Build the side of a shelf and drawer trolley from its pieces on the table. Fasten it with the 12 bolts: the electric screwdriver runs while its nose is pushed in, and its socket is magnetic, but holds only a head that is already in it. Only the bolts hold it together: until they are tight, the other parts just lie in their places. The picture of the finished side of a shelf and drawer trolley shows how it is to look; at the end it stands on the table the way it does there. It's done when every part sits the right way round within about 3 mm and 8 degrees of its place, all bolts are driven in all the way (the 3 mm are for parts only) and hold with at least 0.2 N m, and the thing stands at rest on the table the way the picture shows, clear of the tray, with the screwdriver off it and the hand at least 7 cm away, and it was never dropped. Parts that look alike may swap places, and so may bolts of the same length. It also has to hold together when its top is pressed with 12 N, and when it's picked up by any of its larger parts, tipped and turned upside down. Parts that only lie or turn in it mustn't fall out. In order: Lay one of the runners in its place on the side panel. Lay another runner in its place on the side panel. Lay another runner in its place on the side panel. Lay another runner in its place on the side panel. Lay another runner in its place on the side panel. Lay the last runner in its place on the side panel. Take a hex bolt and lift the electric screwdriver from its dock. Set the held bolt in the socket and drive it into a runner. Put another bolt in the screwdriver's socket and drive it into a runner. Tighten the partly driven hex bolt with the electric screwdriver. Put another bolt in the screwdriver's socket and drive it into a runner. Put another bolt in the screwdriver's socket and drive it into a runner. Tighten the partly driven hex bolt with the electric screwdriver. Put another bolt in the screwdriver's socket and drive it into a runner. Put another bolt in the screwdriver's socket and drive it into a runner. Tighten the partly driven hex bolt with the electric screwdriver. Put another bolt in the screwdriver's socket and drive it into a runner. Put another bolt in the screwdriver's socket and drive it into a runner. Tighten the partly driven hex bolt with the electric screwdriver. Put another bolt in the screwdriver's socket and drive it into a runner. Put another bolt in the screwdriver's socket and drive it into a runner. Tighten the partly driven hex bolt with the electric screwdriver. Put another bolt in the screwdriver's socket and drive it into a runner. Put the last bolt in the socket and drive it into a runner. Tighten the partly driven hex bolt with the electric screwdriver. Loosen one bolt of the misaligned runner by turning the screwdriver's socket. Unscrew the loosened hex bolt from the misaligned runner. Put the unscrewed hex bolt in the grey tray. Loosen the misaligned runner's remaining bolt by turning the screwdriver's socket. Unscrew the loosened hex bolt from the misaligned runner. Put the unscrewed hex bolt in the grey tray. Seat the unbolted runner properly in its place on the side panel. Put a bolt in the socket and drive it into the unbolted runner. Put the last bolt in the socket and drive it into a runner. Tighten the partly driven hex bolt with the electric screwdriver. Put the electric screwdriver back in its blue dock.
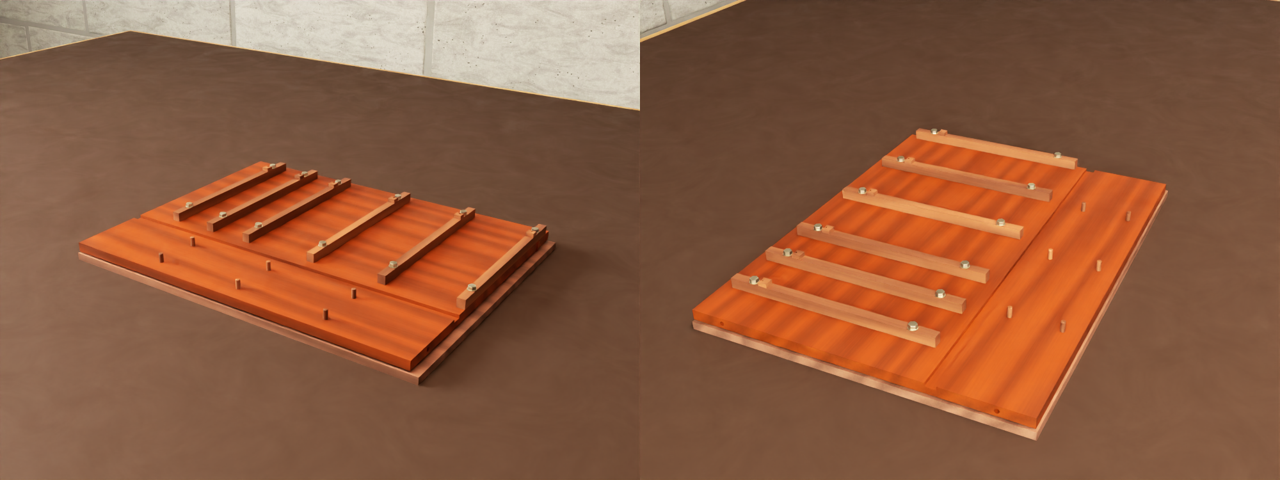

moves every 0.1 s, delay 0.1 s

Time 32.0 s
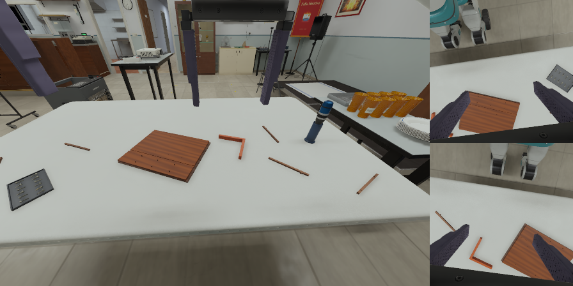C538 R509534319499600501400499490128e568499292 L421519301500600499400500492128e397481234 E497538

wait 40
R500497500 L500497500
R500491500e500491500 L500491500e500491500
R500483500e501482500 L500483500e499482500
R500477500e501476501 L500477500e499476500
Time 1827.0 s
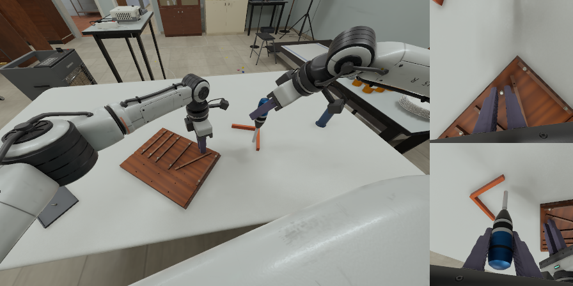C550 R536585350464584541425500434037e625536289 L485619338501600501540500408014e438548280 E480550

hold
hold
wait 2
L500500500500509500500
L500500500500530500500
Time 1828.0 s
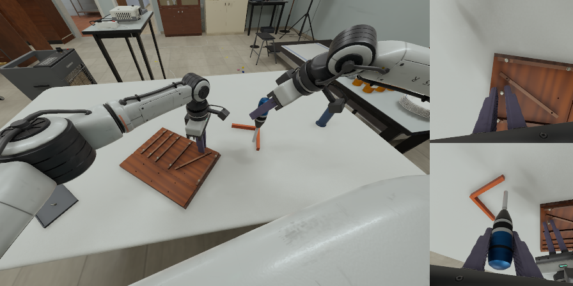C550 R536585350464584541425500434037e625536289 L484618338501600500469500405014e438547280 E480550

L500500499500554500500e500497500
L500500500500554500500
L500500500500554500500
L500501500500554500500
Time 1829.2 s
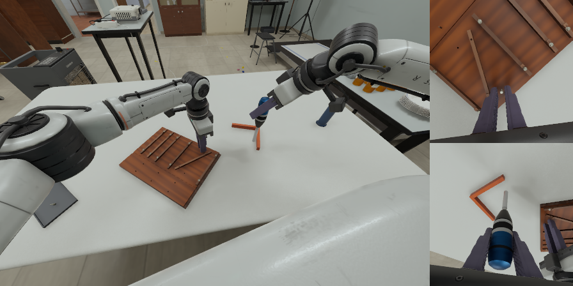C550 R536584350464584541425500434037e625536289 L487618340500600499467501594014e439545281 E480550

L500501500500554500500e502498500
L500501500500554500500
L500500500500554500500
L500500500500554500500
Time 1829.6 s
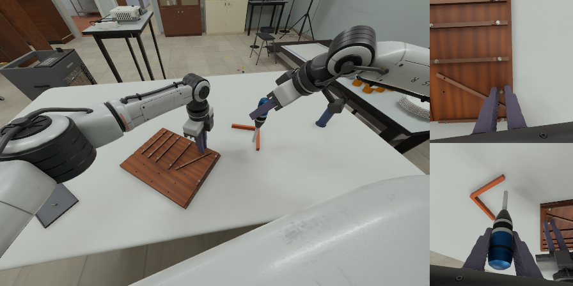C550 R536585350464584541425500434037e625536289 L487619339499600500547501588014e439546281 E480550

L500499500501554500500e499497500
Re500499500 L500499500501554500500
L499500500500553500500
L499500500500553500500e499498500
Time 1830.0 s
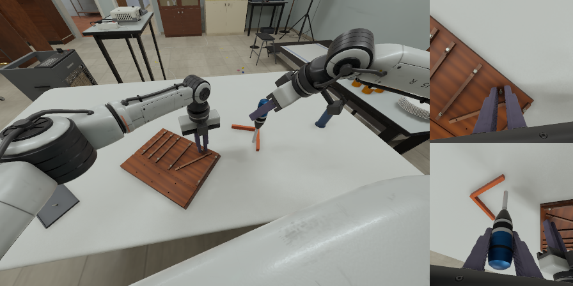C550 R536586350464584541425500434037e625536289 L487619338499600501597501525014e439546281 E480550

Re500500500 L500499500500545500500
L500500499500524500500
L500501500500507500500
hold
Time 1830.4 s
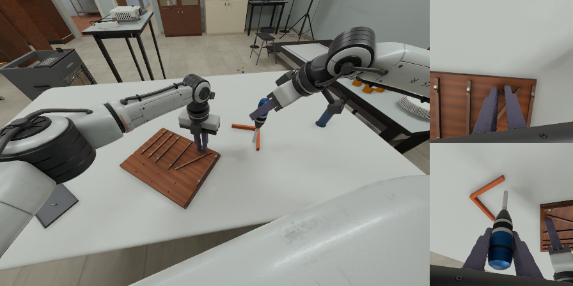C550 R536585350464584541425500434037e625536289 L486619337500600501596501473014e438546280 E480550

L500500500500500500486
hold
hold
hold
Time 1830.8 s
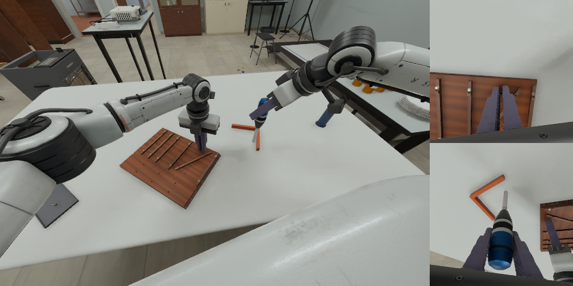C550 R536585350464584541425500434037e625536289 L486619337499600501596501473006e439546281 E480550

hold
L500498499
L500497499500491500500e499495500
L500497500500470500500
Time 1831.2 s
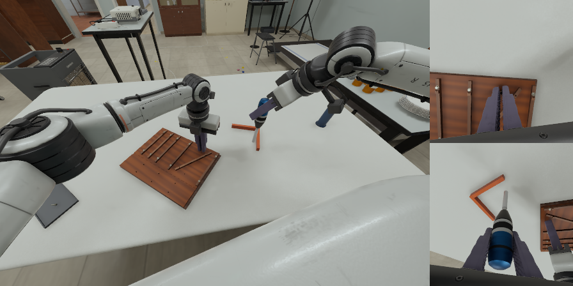C550 R536585350464584541425500434037e625536289 L486619337500600501597501474006e438546280 E480550

L500498500500453500500
L500499500500447500500
L500498500500446500500e500498500
L501497499500446500500
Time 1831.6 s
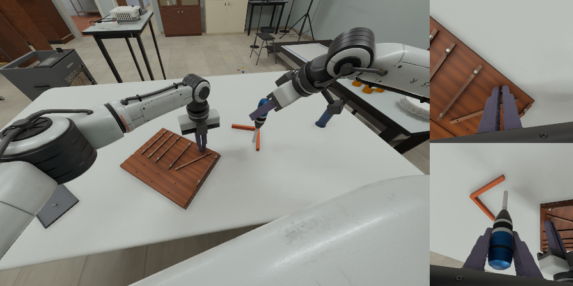C550 R536586350464584541425500434037e625536289 L487619338499600500590501543006e439547280 E480550

L501497500501446500500
L501499500500447500500e499499500
Re500500500 L500499500500447500500
L500498500500446500500
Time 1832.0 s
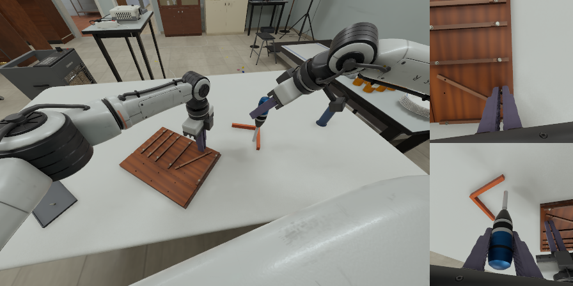C550 R536584350464584541425500434037e625535289 L487617339499600500530501596006e439544281 E480550

L501499499500446500500
L501500499500446500500
L501498501500446500500
L501498500500446499500
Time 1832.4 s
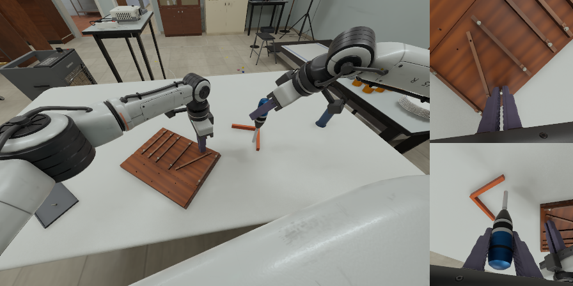C550 R536585350464584541425500434037e625536289 L486619340499600499449500586006e439545281 E480550

L501498499500446499500
L500499500500446500500
L499499500500446500500e499498500
L499499500500446500500
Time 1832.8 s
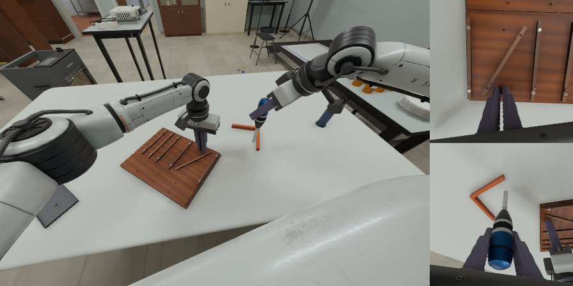C550 R536585350464584541425500434037e625536289 L485619340500600499402501521006e439547280 E480550

L499498500500446500500
L500499499500446500500
L500499499500446501500e499498500
L499498499500446500500
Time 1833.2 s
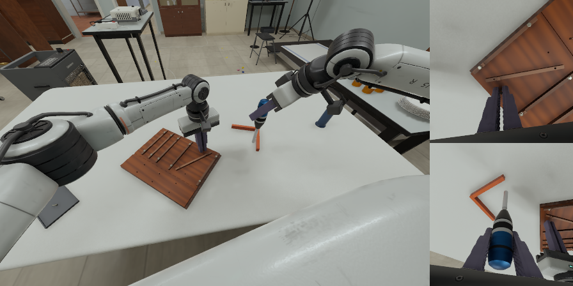C550 R536586350464584541425500434037e625536289 L485619339501600499419501442006e438548280 E480550

L499497500500447500500
L499498500500446500500
L500499500500446500500e502498500
L500498500500446500500
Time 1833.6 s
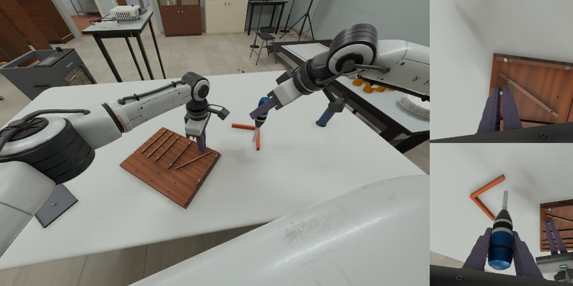C550 R536585350464584541425500434037e625536289 L485618338501600500488500401006e438547280 E480550

L500498499500455500500
L500500499500476500500
hold
hold
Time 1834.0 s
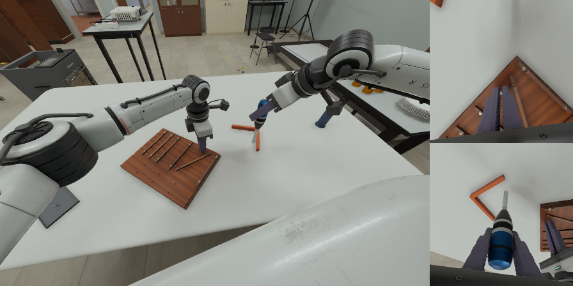C550 R536586350464584541425500434037e625536288 L485620337501600501540500408006e438549280 E480550

hold
hold
hold
hold
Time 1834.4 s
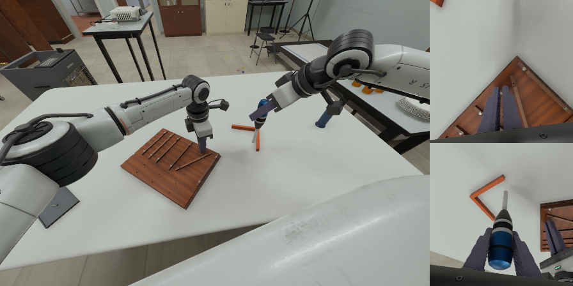C550 R536586350464584541425500434037e625536289 L485620337501600501539500408006e438549280 E480550

hold
hold
hold
hold
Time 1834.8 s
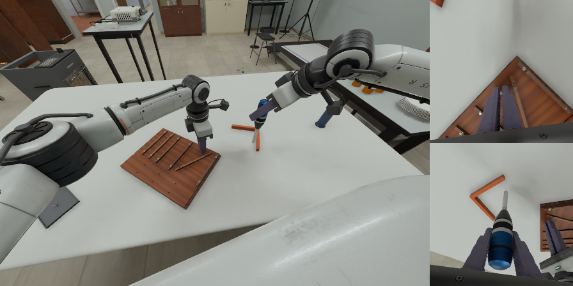C550 R536586350464584541425500434037e625536289 L485620337501600501539500408006e438549280 E480550

hold
hold
hold
hold
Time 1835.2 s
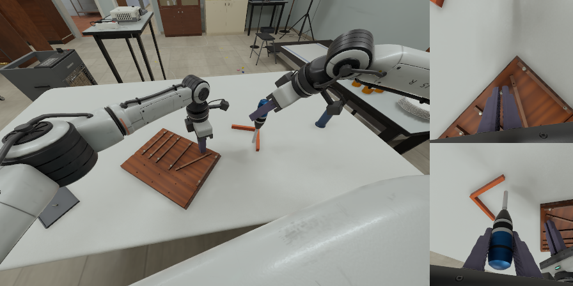C550 R536586350464584541425500434037e625536289 L485620337501600501539500408006e438549280 E480550

hold
hold
hold
hold
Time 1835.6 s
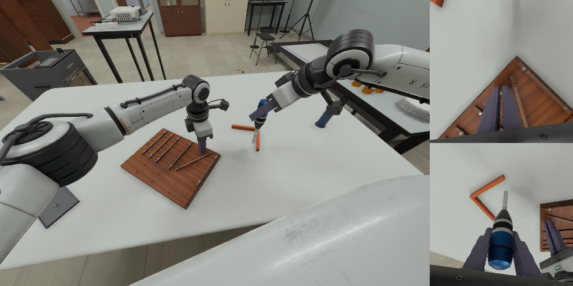C550 R536586350464584541425500434037e625536289 L485620337501600501539500408006e438549280 E480550

hold
hold
hold
hold
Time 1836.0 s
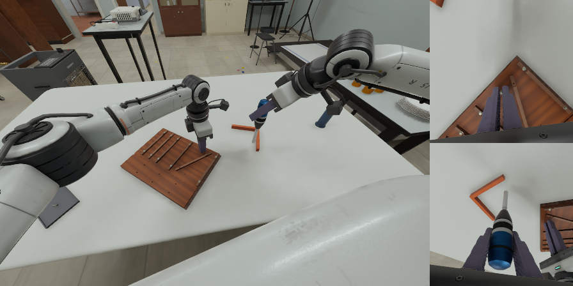C550 R536586350464584541425500434037e625536289 L485620337501600501539500408006e438549280 E480550

hold
hold
hold
hold
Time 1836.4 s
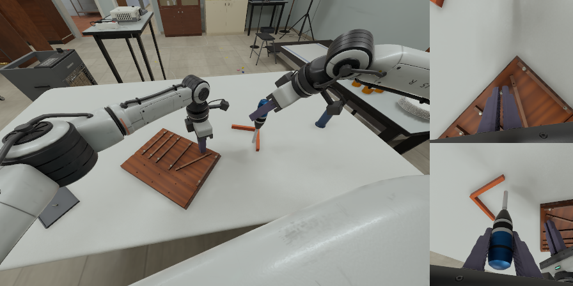C550 R536586350464584541425500434037e625536289 L485620337501600501539500408006e438549280 E480550

hold
hold
hold
hold
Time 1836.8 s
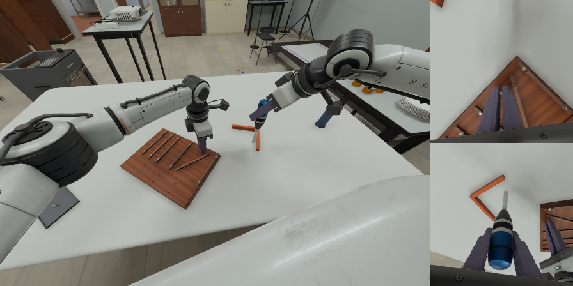C550 R536586350464584541425500434037e625536289 L485620337501600501539500408006e438549280 E480550

hold
hold
L500499500
hold
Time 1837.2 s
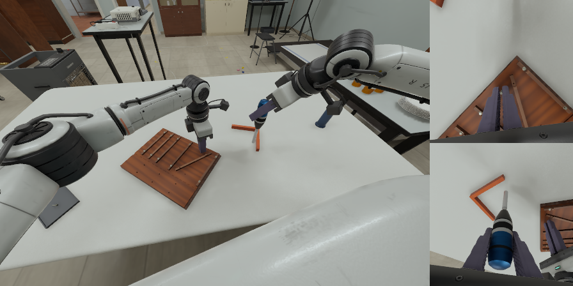C550 R536586350464584541425500434037e625536289 L485620337501600501539500408006e438549280 E480550

L500499500500500500514
L500499499500500500508
hold
hold
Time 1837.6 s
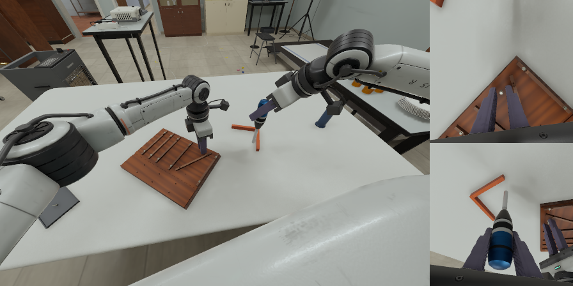C550 R536586350464584541425500434037e625536289 L485620337501600501539500408019e438549280 E480550

hold
hold
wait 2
L500500501500505500500
L500500500500525500500
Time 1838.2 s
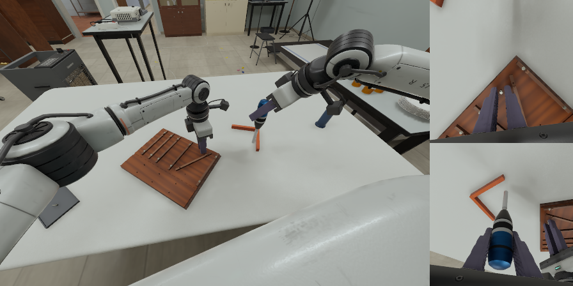C550 R536586350464584541425500434037e625536289 L485620337501600501538500408014e438549280 E480550

L500500500500545500500
L500500500500552500500e500497501
L500500500500554500500
L500500499500554500500
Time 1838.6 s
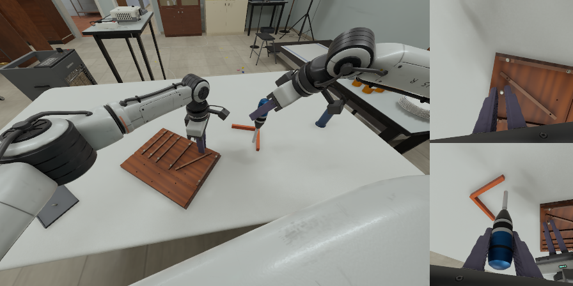C550 R536585350464584541425500434037e625536289 L484619338501600500473500404014e438547280 E480550

L500500499500554500500e500498500
L500500500500554500500
L500500500500554500500
L500500500500554500500
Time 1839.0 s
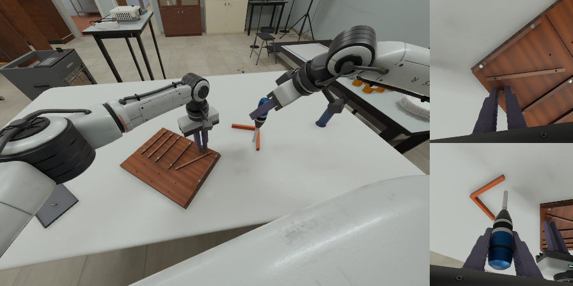C550 R536585350464584541425500434037e625536289 L485619339501600499411501455014e438547281 E480550

L500500500500554500500e501497500
L500500500500554500500
L500499500500553500500
L499500499500553500500
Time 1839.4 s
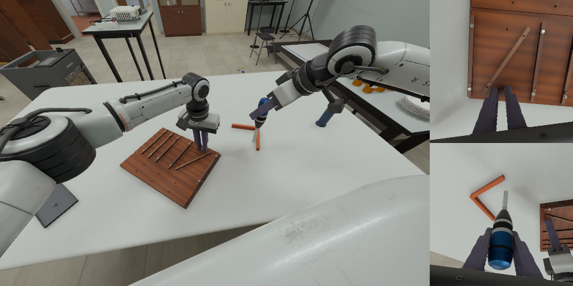C550 R536585350464584541425500434037e625536289 L485619340500600498407501536014e439546281 E480550

L499500499501554500500e499497500
Re500499500 L500500500501554500500
L500501500500554500500e502498501
L500501500500554500500
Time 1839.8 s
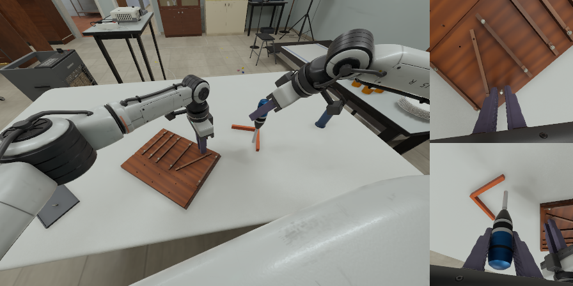C550 R536586350464584541425500434037e625536289 L487619340499600499463501593014e438546281 E480550

L499498501501554500500
L499500499500554500500
L500500500500554500500
L501500500500554500500e501497500
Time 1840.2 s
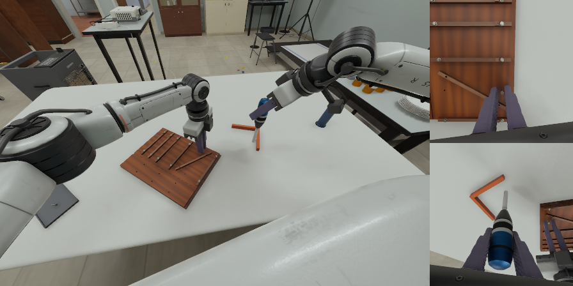C550 R536585350464584541425500434037e625536289 L487619339499600500544501590014e438546281 E480550

L500500500500554500500
L500500500500553500500
L500500500500553500500
L500500500501554500500e498497500
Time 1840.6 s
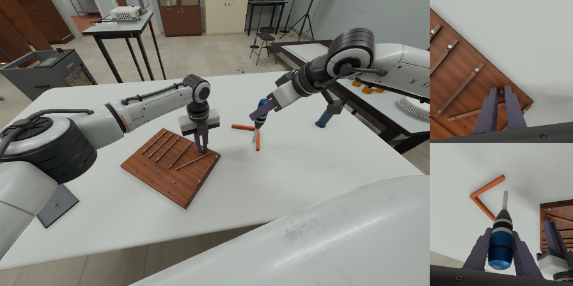C550 R536586350464584541425500434037e625536289 L487620338499600500596501529014e439547281 E480550

Re500501500 L500500500500549500500
L500500500500529500500
hold
hold
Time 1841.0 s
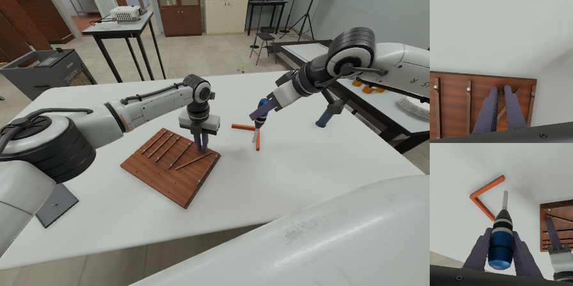C550 R536585350464584541425500434037e625536289 L486619337499600501596501473014e439546281 E480550

L500500500500500500486
hold
hold
hold
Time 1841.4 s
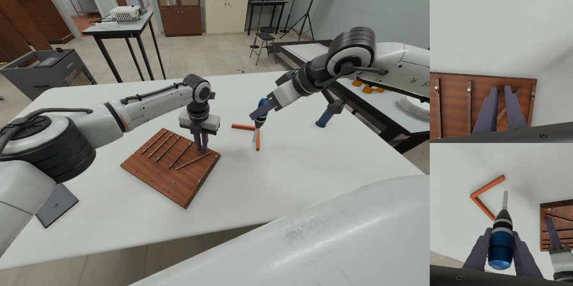C550 R536585350464584541425500434037e625536289 L486619337499600501596501472014e439546281 E480550

hold
hold
hold
L500498500
L500497500500494500500
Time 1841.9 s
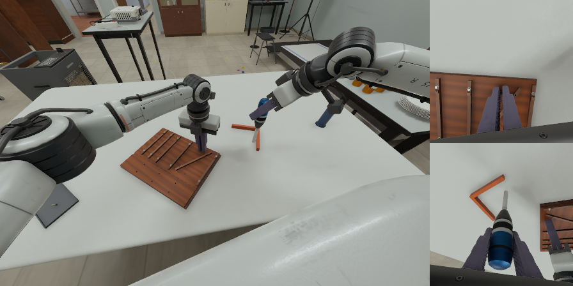C550 R536585350464584541425500434037e625536289 L486619337499600501596501473006e439546281 E480550

L500497500500474500500
L500497500500456500500e500497500
L500498499500448500500
L500498500501446500500
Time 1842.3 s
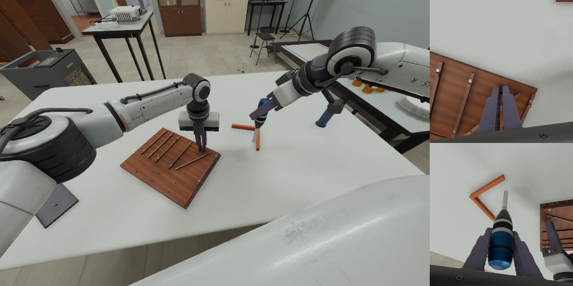C550 R536585350464584541425500434037e625536289 L487619337499600500600501509006e439545281 E480550

L500498500500446500500e500498500
L500498500500446500500
L500498500500446501500
L500499499500446500500
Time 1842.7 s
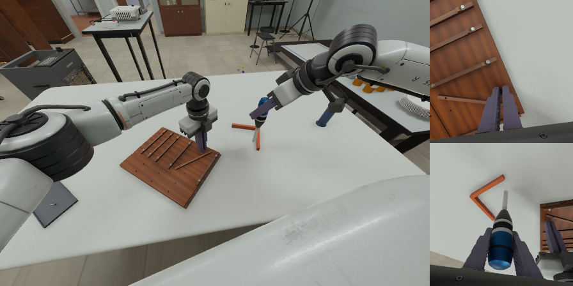C550 R536585350464584541425500434037e625536289 L487618338499600500560500580006e439545281 E480550

L500499499500446500500e500499500
L500499499500447500500
L500498500500447500500
L500499500500446500500e501499500
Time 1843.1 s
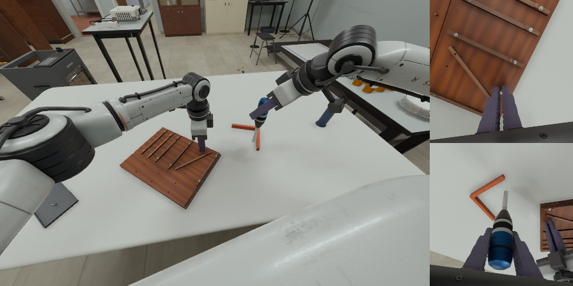C550 R536585350464584541425500434037e625536289 L487618339499600500482500598006e438546281 E480550

L500498500500446500500
L500498500500446500500
L500498500499446500500e500499500
Re500502500 L500498500500446500500
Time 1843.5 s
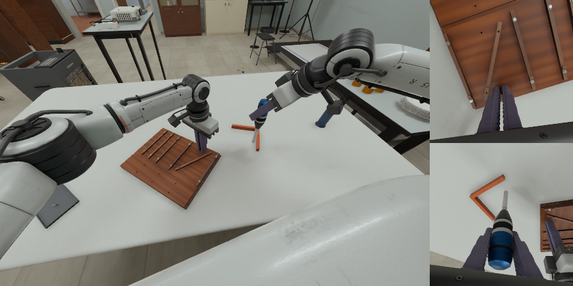C550 R536586350464584541425500434037e625536289 L486619340500600499415500553006e438547280 E480550

L500498500500446500500
L500498500500446500500
L500500499500446500500
L500499500500446500500
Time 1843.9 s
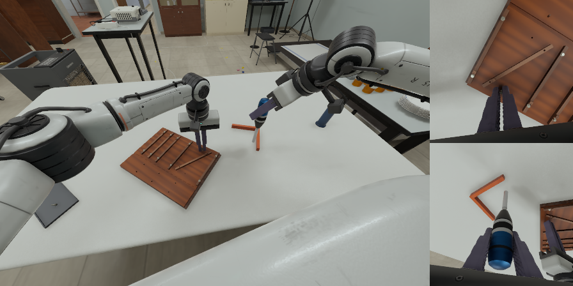C550 R536585350464584541425500434037e625536289 L485619340500600499404500473006e439546281 E480550

L500498499500446499500
L500498499500446499500e498499500
L500498500500447500500
L500499500500447500500
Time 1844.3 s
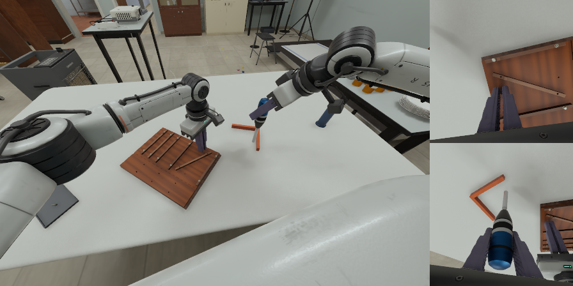C550 R536586350464584541425500434037e625536289 L484619338501600500455500411006e438547280 E480550

L500499500501446500500
L500498500501451500500e499498500
Re500503500 L500498499500471500500
hold
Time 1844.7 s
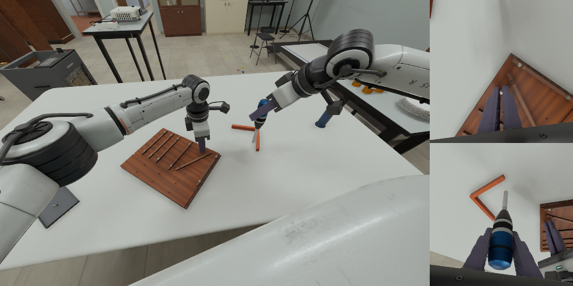C550 R536587350464584541425500434037e625536288 L485620337501600501532501405006e438548280 E480550

L500499500
hold
L501499500500500500500
hold
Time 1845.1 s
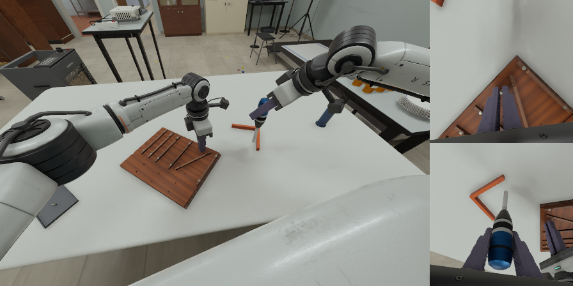C550 R536585350464584541425500434037e625536289 L485618337501600501539500408006e438548280 E480550

hold
L500498499
hold
hold
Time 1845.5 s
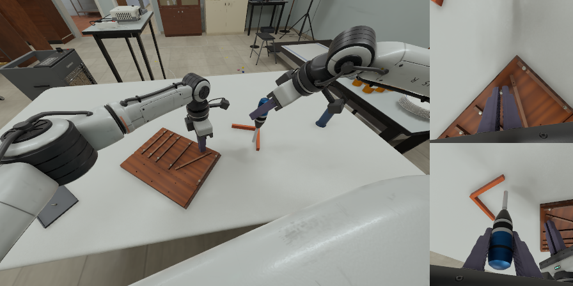C550 R536585350464584541425500434037e625536289 L485619337500600501539500408006e438548280 E480550

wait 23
L500499500
hold
L501500500
hold
